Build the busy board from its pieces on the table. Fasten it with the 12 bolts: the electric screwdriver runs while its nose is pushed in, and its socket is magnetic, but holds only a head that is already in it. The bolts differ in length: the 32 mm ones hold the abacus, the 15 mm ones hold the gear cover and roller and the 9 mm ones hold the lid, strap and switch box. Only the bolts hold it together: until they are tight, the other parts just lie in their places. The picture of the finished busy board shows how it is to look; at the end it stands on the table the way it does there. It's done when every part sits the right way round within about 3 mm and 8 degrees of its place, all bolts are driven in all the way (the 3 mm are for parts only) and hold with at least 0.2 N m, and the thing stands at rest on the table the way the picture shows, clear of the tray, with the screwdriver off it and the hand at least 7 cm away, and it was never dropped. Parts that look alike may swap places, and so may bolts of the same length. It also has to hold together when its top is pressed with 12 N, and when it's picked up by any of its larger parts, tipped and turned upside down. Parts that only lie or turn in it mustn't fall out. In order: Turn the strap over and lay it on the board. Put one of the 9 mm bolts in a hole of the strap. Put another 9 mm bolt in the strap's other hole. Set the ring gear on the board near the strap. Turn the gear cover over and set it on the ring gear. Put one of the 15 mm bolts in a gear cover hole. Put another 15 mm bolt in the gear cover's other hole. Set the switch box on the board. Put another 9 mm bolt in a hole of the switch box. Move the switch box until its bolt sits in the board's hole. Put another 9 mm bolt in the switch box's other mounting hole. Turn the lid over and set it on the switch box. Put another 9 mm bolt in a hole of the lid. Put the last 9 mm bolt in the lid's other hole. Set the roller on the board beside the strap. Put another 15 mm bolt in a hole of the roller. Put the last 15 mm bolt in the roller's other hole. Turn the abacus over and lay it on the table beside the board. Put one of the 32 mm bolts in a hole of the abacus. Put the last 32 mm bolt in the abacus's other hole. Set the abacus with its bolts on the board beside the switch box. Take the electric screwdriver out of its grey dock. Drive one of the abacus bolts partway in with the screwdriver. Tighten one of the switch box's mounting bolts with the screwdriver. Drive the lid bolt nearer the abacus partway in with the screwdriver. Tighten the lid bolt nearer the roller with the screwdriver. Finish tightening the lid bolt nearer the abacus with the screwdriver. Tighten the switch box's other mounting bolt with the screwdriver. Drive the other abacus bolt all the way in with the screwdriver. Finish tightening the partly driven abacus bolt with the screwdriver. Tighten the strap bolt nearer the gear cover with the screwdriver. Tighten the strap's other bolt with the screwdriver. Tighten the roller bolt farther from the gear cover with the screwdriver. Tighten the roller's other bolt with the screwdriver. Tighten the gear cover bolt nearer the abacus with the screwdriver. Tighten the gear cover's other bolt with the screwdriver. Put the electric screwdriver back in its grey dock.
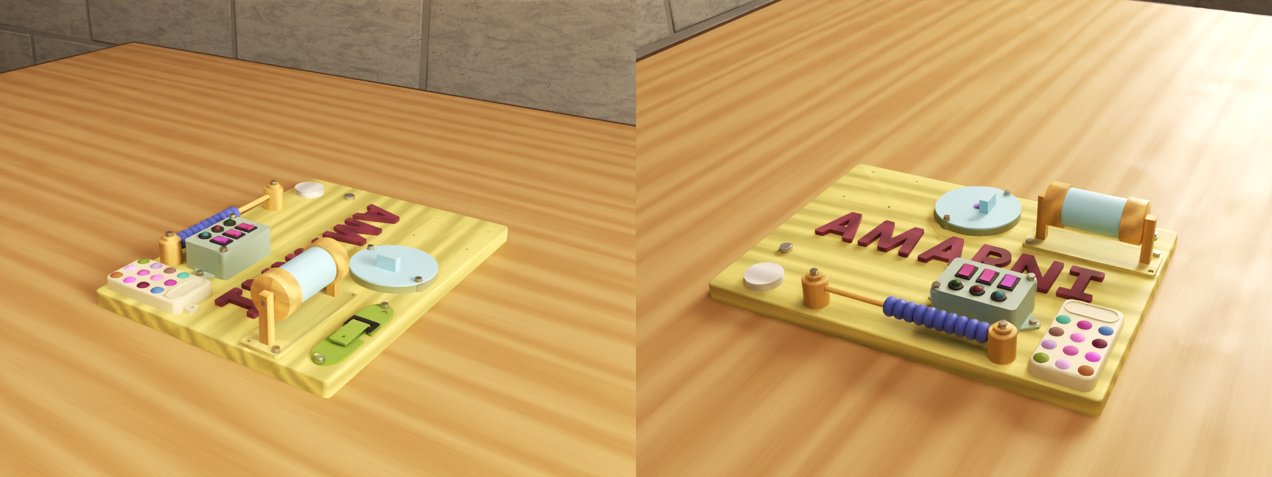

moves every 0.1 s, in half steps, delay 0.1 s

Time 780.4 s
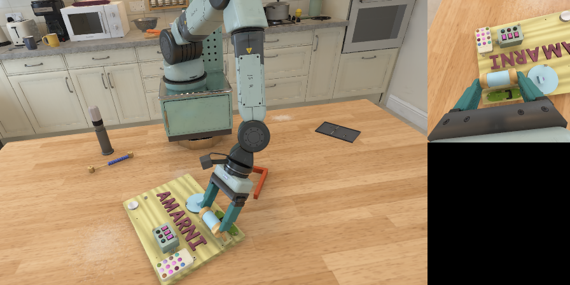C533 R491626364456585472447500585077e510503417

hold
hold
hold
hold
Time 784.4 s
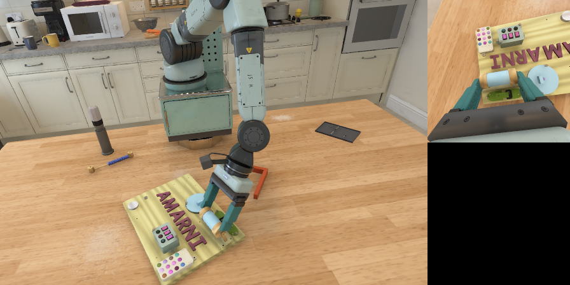C533 R491626364456585471446501584077e510503417

hold
hold
hold
hold
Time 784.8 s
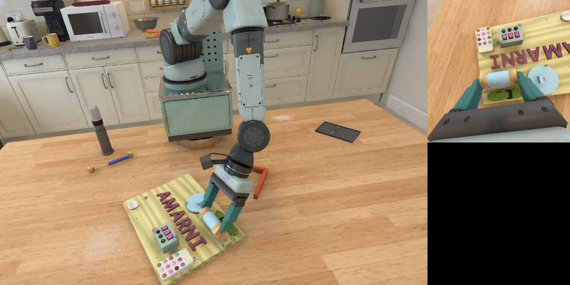C533 R491626364456585471446500584077e510503417

hold
hold
hold
hold
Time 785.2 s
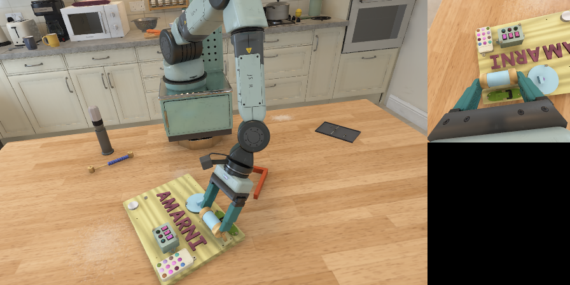C533 R491626364456585471446500584077e510503417

hold
hold
hold
hold
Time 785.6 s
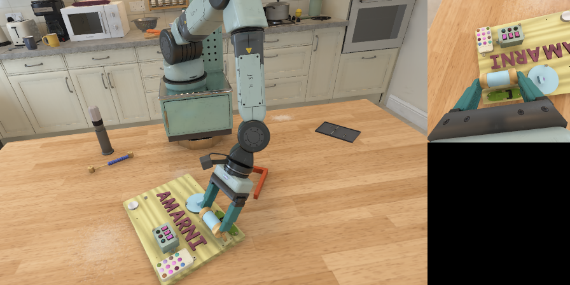C533 R491626364456585471446500584077e510503417

hold
hold
hold
hold
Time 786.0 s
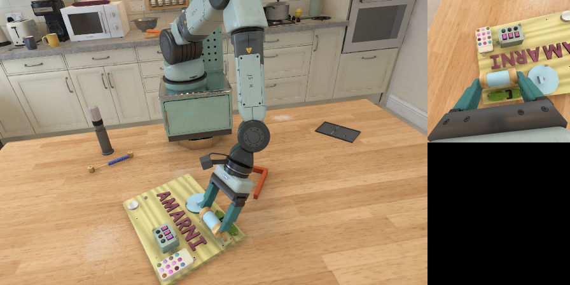C533 R491626364456585471446500584077e510503417

hold
hold
hold
hold
